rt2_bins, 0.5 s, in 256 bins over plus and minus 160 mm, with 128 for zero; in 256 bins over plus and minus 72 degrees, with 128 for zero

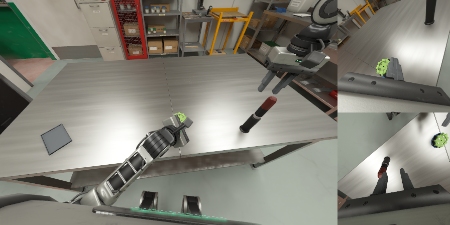R 455 -308 271, 0 0 -100, 19 98 0, 34. L 405 -47 103, 73 -48 -48, -68 -48 -56, 0. Base. Head 5 50. Camera 116 7 515, 64 6 -77, 9 -100 0

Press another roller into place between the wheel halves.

0 128 128 128 128 128 128 175 116 151 101 126 146 138 252 128 128 128 128 128
